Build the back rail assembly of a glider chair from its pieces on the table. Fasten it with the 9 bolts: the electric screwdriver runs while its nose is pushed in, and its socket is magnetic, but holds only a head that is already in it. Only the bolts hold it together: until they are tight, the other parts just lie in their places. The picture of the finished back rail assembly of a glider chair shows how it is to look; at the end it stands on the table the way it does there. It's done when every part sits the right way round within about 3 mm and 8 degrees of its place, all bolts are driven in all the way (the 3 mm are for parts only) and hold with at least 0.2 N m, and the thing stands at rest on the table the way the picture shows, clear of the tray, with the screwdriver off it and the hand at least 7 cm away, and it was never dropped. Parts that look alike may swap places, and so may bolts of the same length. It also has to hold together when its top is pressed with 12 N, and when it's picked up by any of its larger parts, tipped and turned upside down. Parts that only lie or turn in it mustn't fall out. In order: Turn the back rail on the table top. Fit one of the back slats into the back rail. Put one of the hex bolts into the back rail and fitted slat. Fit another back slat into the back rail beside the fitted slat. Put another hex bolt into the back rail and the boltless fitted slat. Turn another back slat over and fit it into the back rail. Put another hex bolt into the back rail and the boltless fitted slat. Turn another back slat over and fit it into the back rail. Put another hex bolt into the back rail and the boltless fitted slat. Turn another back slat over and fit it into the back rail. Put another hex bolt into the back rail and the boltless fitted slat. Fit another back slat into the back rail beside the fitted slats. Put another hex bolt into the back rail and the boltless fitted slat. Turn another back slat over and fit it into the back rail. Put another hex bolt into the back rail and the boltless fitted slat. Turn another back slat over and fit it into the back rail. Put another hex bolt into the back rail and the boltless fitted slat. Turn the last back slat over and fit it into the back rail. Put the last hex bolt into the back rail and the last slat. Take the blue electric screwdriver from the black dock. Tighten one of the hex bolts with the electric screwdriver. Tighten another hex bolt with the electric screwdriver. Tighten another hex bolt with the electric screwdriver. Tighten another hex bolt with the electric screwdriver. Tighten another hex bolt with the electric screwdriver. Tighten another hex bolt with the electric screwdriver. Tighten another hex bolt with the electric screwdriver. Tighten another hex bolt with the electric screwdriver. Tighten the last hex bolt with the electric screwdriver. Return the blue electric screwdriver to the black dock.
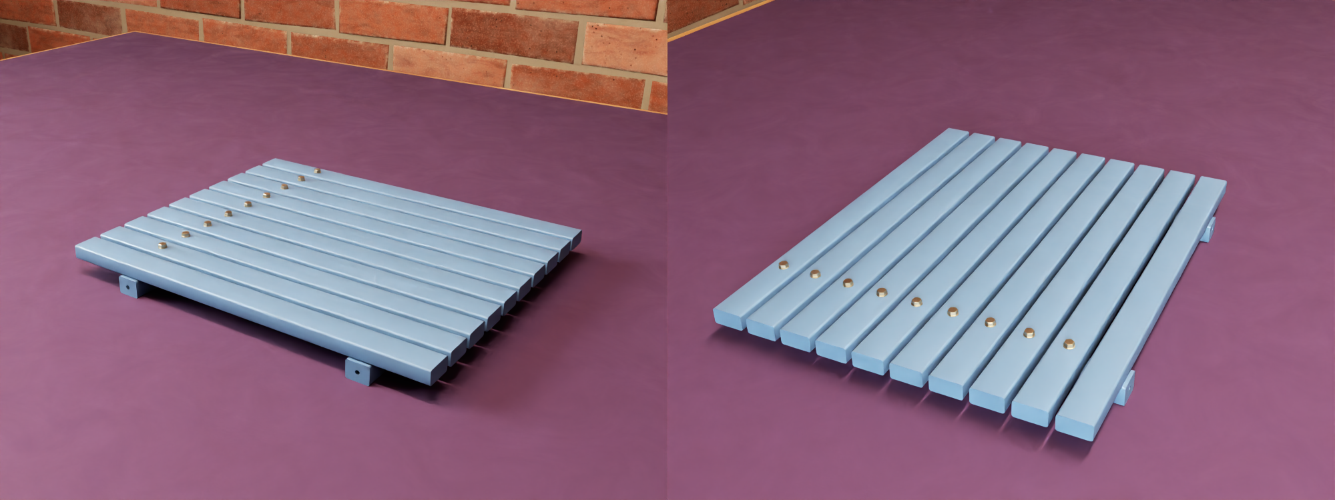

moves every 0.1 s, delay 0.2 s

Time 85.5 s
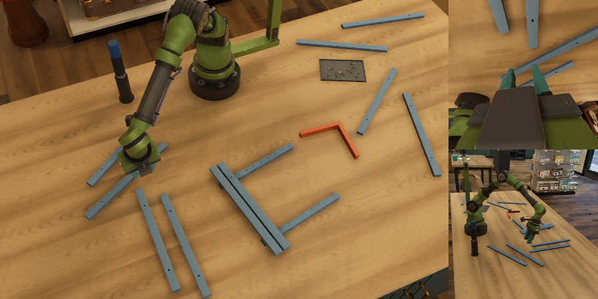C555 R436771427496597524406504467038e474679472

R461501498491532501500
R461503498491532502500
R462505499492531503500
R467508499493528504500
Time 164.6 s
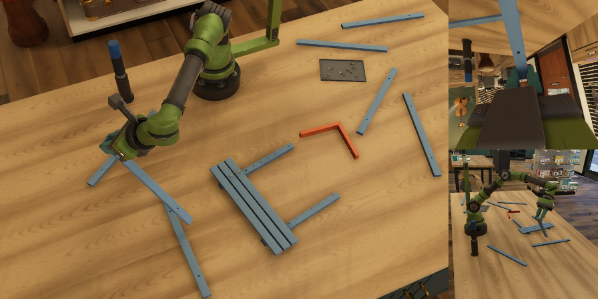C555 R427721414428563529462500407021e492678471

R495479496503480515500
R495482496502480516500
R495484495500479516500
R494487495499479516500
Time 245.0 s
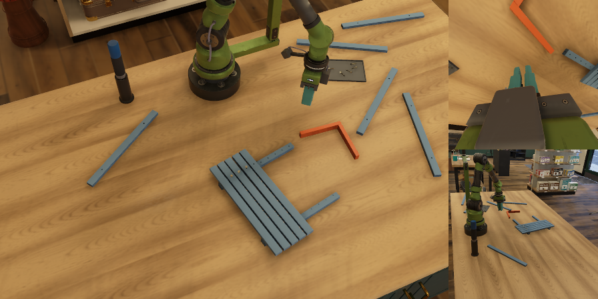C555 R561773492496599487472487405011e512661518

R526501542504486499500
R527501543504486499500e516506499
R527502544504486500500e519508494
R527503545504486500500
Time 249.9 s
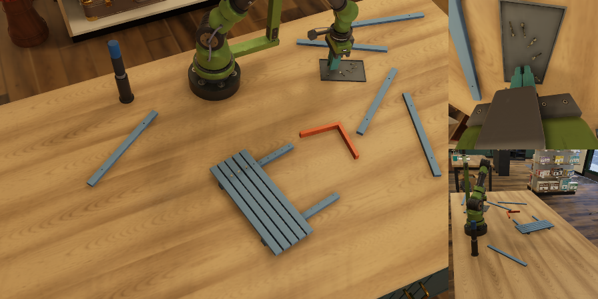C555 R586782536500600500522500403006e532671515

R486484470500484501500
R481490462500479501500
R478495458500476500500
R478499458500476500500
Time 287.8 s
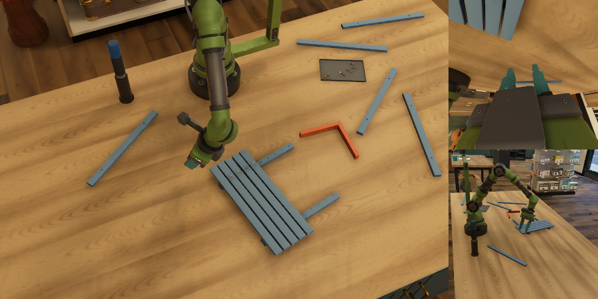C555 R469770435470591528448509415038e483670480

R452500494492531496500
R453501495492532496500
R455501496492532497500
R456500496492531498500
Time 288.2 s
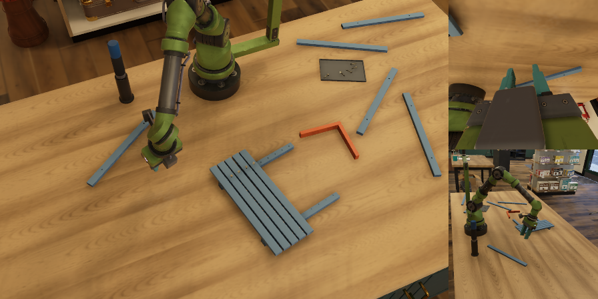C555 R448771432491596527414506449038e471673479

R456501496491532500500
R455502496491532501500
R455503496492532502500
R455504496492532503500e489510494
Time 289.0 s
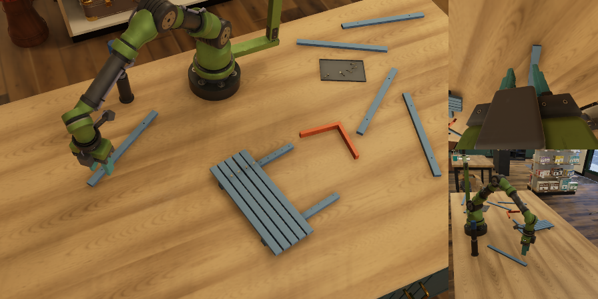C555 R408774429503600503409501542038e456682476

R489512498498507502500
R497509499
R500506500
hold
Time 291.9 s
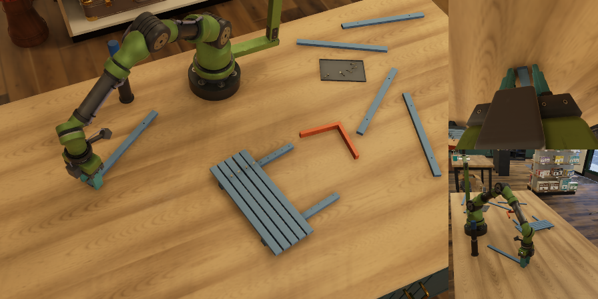C555 R402788428500600500415501553038e453690471

hold
hold
hold
R500500500500500500497
hold
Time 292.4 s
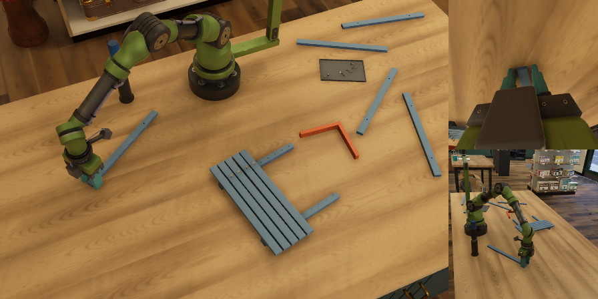C555 R402788428500600500415501553035e453690471

R500500500500500500497
hold
R500500500500500500497
hold
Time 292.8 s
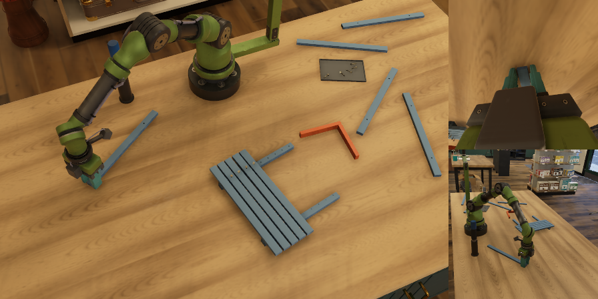C555 R402788428500600500415501553029e453690471

R500500500500500500497
hold
R500500499500500500497
hold
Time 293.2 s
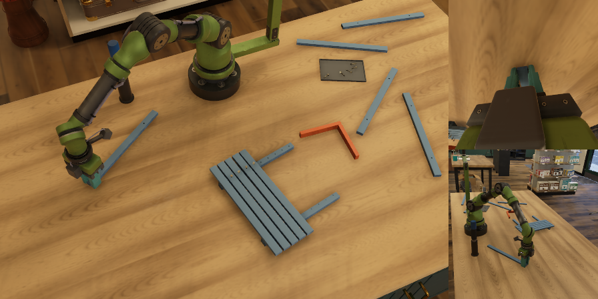C555 R402788428500600500415501553023e453690471

R500500500500500500497
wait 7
R500499500
R501495500
R501488499499500501500
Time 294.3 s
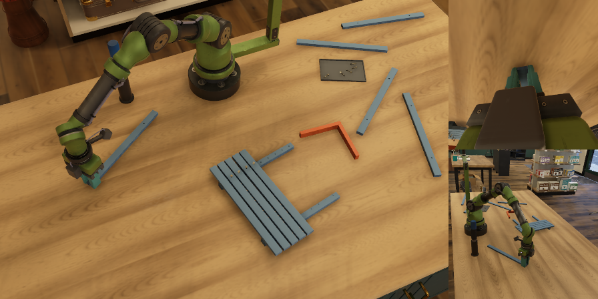C555 R402788428500600500415501553021e453690471

R502477496497500503500
R504467494494501504500
R506459491491502506500
R506455490489502507500
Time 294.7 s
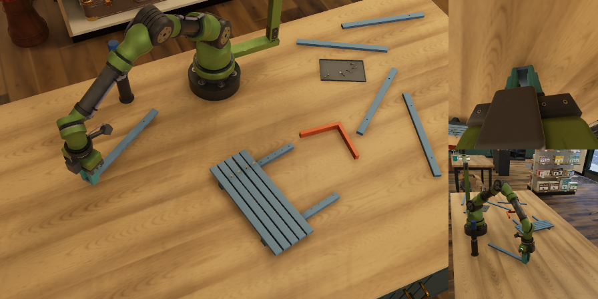C555 R404778426496600494416500554021e457683475

R507453488487503508500
R507452487486504509500
R508452487487505510500
R509453487486507511500
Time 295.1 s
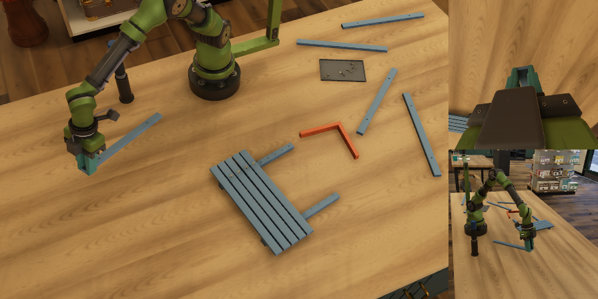C555 R407758421483595475418500558021e467671485

R509453486485508512500
R509453485486509513500
R508454484486511514500
R508456483485512515500
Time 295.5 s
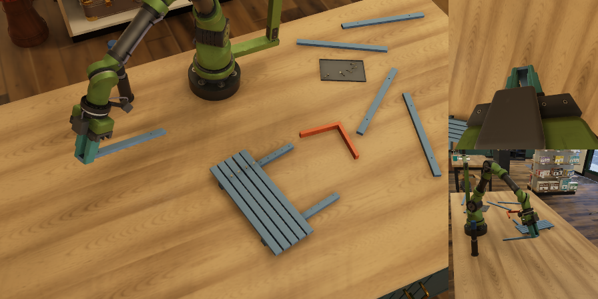C555 R410736415461582458426499567021e479663496

R508462484486512515500
R509467484487511515500
R510471483488512516500e540509485
R510472483488513518500
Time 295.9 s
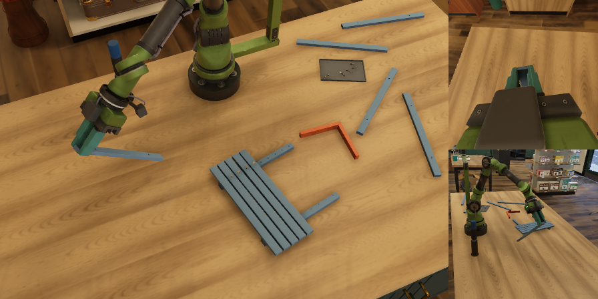C555 R414719408436560452439499579021e493662497

R510474483488513519500
R510478483488512520500
R510484483489511521500
R510490483490511522500
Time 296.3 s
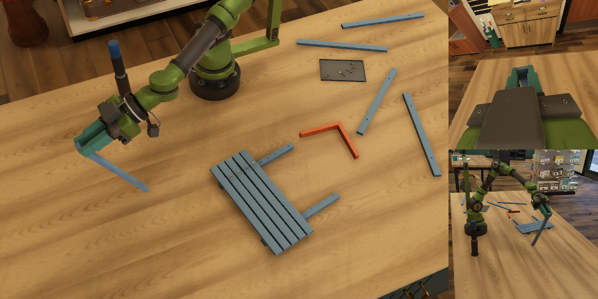C555 R418708400414530458455499590021e517675482

R510499483491510523500
R511508484492508524500
R512517485493506523500
R514523487493504521500
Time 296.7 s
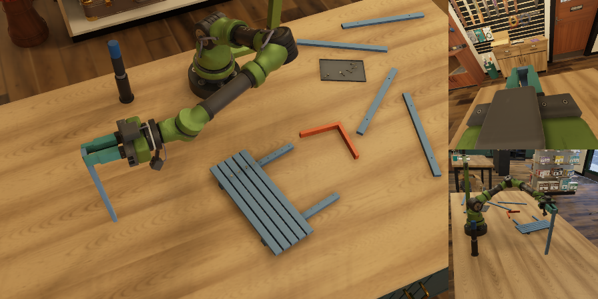C555 R423707392405492469469499595021e532709465

R521523492495502515500
R528521499498501509500
R535518505500501503500
R538517509501501497500
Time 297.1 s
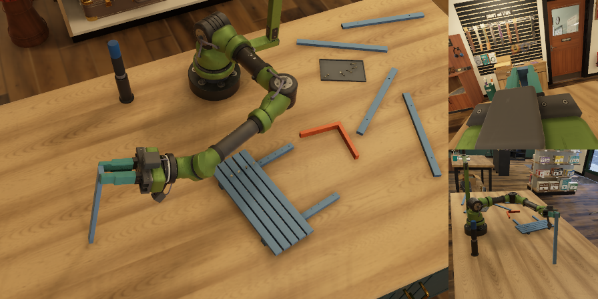C555 R432716389409468474473500596021e536735462

R538517509503500489500
R537518509505500481500
R536521509506500477500
R534523509507500475500
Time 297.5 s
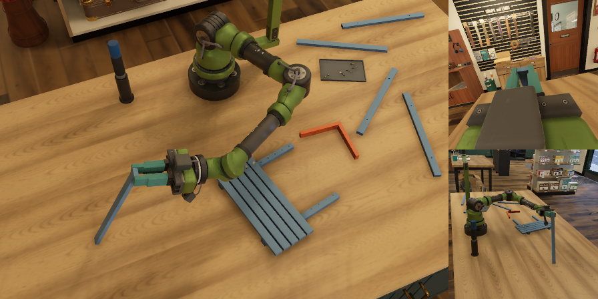C555 R449724393405482474473500596021e546726473

R532526508508500474500
R530528508507501473500
R529530508507501473500
R527530507507500474500
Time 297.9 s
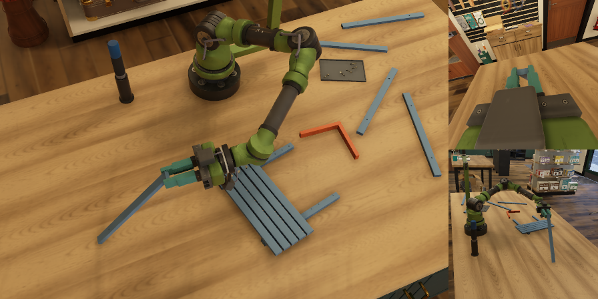C555 R464735397406522474474500596021e546705482

R525531507507500474500
R524533507507500474500
R522535507507500474500
R520536507507500474500
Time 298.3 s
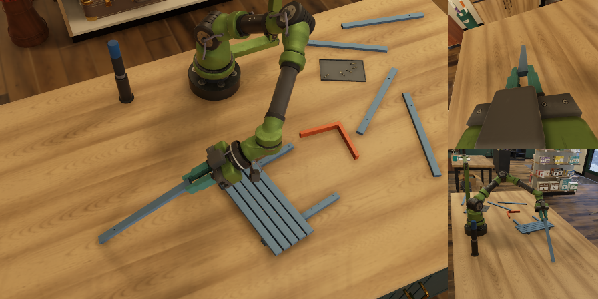C555 R476749400422559479474500596021e538690484

R518537505507500474500
R516538504507500474500
R513537503507500474500
R511537503507500475500
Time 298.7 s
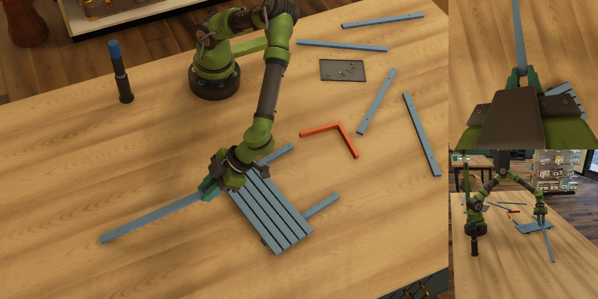C555 R484766402451586486473500596021e526683479

R508534502506500477500
R506531501506500479500
R504526501505500482500
R502522501504500486500
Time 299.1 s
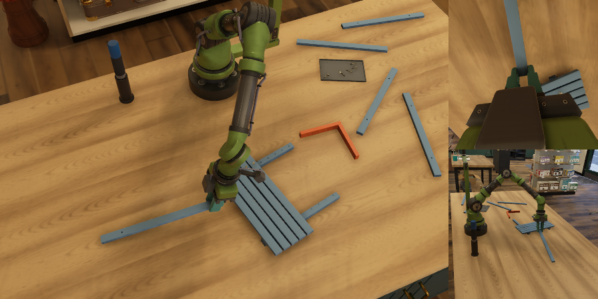C555 R488781403483599496473500596021e512683471

R501515501502500490500
R500509501501500493500
R500505500
hold
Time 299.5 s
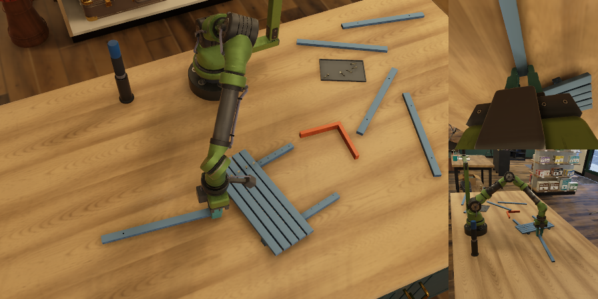C555 R489788404500600499473500596021e504686466

hold
hold
hold
R500501500500500500517
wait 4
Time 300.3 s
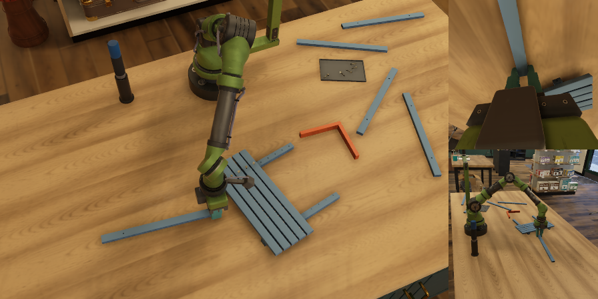C555 R489788404500600500474500596025e504686466

R499500500
hold
R499497500
R499493500
R497489500500497500500
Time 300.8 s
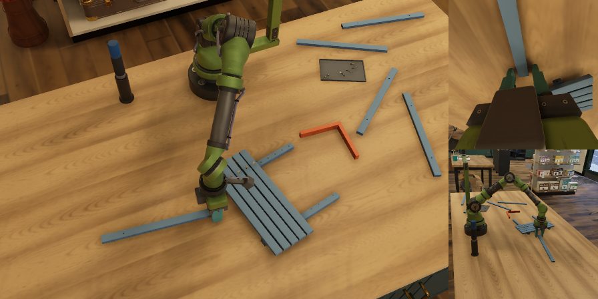C555 R489788404500600500473500596038e504686466

R494486499500492500500
R490486497500485500500
R485488496500478500500
R482492495500472500500
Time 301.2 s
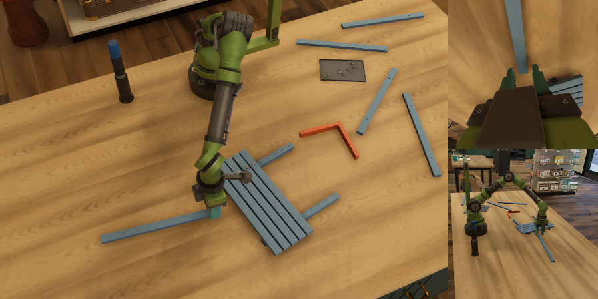C555 R486782403500600500461500592038e501683467

R479495493500468500500
R478496493500467500500
R478497494500466500500
R477498494500466500500
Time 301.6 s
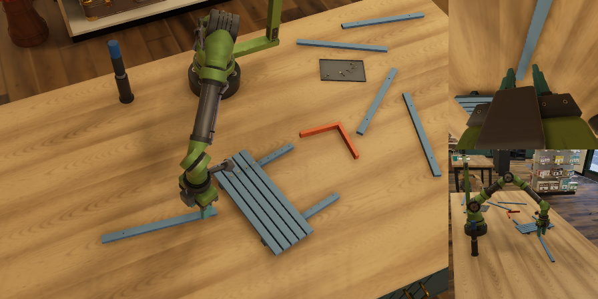C555 R477780400500600500424501565038e493683466

R477499494500467500500
R477499494500467500500
R477499494500466500500
R477499494500466500500
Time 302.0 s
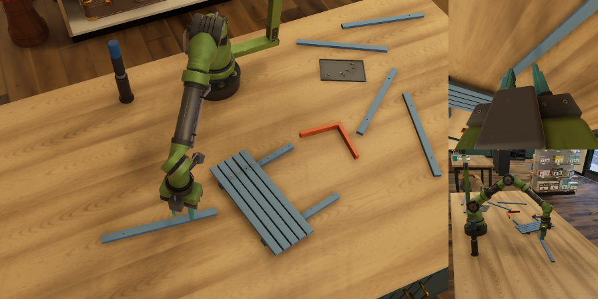C555 R467779398501600500402501518038e484685464

R478499495500467500500
R479499495500467500500
R478500494500466501500
R477501494500466500500
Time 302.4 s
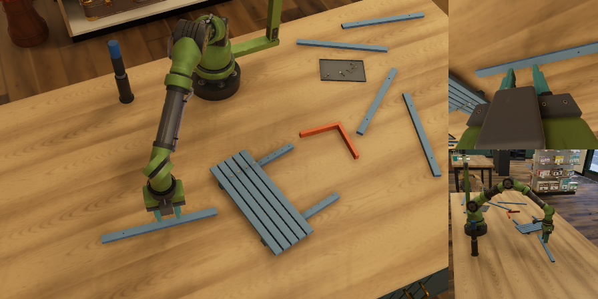C555 R457778395501600500406501467038e475688463

R478501494500466500500
R478501494499466500500
R478501494499467500500
R477501494500467500500
